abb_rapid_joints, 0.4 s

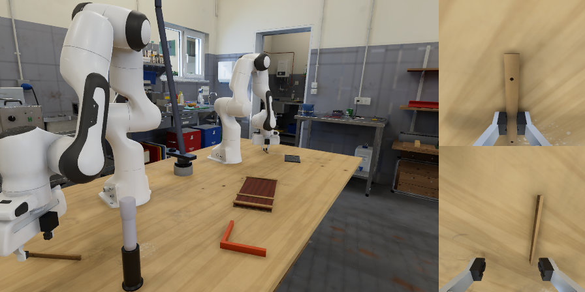R joints -24 15 -37 151 29 19 -120, 226 -744 74, 0 0 -100, -54 84 0, 68. L joints -84 20 1 157 -6 3 -126, 113 731 14, 0 0 -100, 75 66 0, 12. Camera 904 -931 464, -57 79 -23, 81 59 2
T_ROB_R: MoveAbsJ [-24.4,15.3,-36.5,151.0,29.0,18.9,-120.2], vmax, fine, tool0;
T_ROB_R: g_MoveTo 68.0;
T_ROB_L: MoveAbsJ [-84.4,20.5,1.0,157.0,-6.1,2.5,-125.8], vmax, fine, tool0;
T_ROB_L: g_MoveTo 12.0;

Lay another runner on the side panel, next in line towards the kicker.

T_ROB_L: MoveAbsJ [-85.0,17.6,1.8,158.0,-6.0,4.5,-125.8], vmax, fine, tool0;
T_ROB_L: g_MoveTo 2.3;
